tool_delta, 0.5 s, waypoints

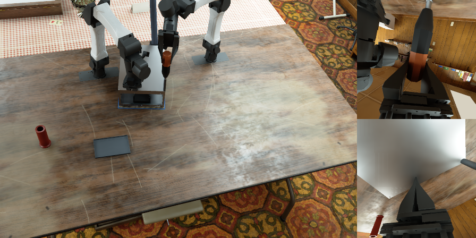R -67 1179 1126, 13 99 -5, 97 -13 -22, 0. L 42 1005 1110, -6 34 -94, 100 -1 -7, 34. Camera 2071, 7 78 63, 100 -9 0

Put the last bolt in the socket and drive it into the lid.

R500500500500500500500 L500500500500500500489
